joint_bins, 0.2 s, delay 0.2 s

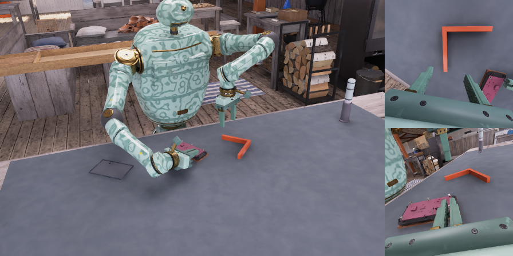R joints 69 35 -68 57 -71 106 -138, 537 -144 800, -34 91 -24, 94 35 0, 6. L joints 117 20 -107 103 -107 90 73, 485 53 864, -1 0 -100, 34 -94 0, 68. Torso joints 206. Base. Camera 1531 -666 1503, -78 41 -47, 49 87 -5

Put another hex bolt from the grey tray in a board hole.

128 127 128 126 128 129 126 6 128 128 128 128 128 128 128 158 128 128 128 128
